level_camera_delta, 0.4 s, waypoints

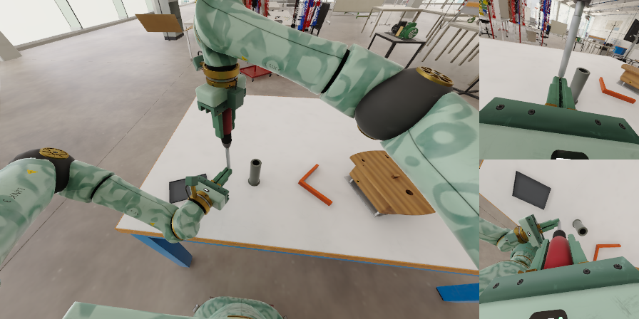R -38 254 339, -2 100 2, 59 0 81, 35. L -41 426 329, 51 8 86, 86 0 -51, 3. Base. Head 6 48. Camera 1297, 0 74 67, 100 0 0

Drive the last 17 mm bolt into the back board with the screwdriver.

R500507500500500500489 L501498500501500500502 B500500500
